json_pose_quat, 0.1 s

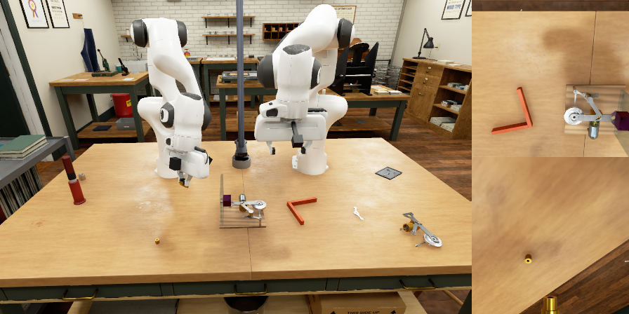R 519 -213 214, 24 -14 -96, 70 71 8, 11. L 573 116 344, 0 0 -100, 0 -100 0, 80. Camera 1300 -54 674, -90 2 -43, 2 100 -1
{"right": {"position": [0.519, -0.213, 0.214], "rotation": [0.139, 0.380, 0.914, -0.016], "gripper": 0.011}, "left": {"position": [0.573, 0.116, 0.344], "rotation": [0.001, -1.000, 0.000, 0.001], "gripper": 0.080}}

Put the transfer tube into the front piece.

{"right": {"position": [0.504, -0.173, 0.214], "rotation": [0.215, 0.364, 0.905, -0.047], "gripper": 0.006}, "left": {"position": [0.572, 0.116, 0.344]}}
